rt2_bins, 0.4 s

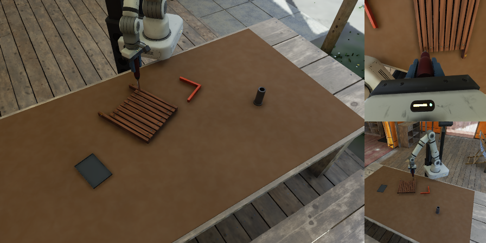R 88 -373 964, 0 0 -100, -30 -95 0, 34. Base. Camera 570 -1311 1849, -16 60 -78, 96 27 1

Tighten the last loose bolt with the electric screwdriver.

0 122 129 121 128 128 128 255 128 128 128
